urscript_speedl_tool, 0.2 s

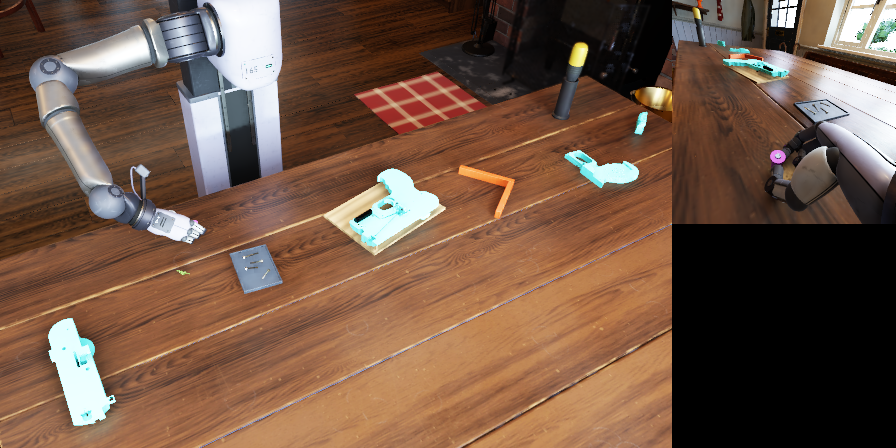R -297 881 963, 30 78 55, 88 0 -47, 3, tips 15 26 91, 16 46 92, 6 37 56, -9 35 50. Base. Camera 884, 1 67 74, 100 -1 0

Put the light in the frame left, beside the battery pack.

speedl(in_tool([0.014, -0.004, -0.016, 0.00, 0.00, 0.00]), a=5)
rq_move(255)
set_thumb([0.000, 0.000, 0.000])
set_index([0.000, 0.000, 0.000])
set_middle([0.000, 0.000, 0.000])
set_ring([0.000, 0.000, 0.000])
set_base([0.000, 0.000, 0.00])
